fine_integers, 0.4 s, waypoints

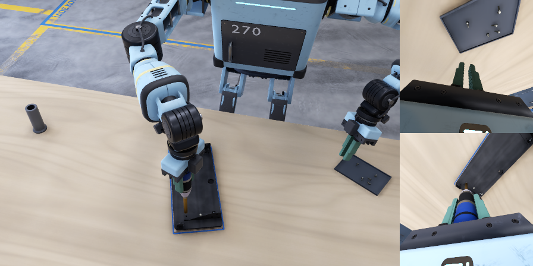R 636 -119 181, 0 0 -100, -93 36 0, 35. L 349 313 76, 33 -21 -92, 87 45 21, 12. Base. Camera 1185 43 959, -67 -15 -72, -23 97 1
63631,-11907,18127,-17753,25865,41,3519,34943,31295,7611,14724,23093,53,1187,0,0,0

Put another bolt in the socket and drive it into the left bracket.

63616,-11894,18255,-17751,25865,40,2522,32835,36009,5036,9273,27232,-1116,1187,0,-19,0
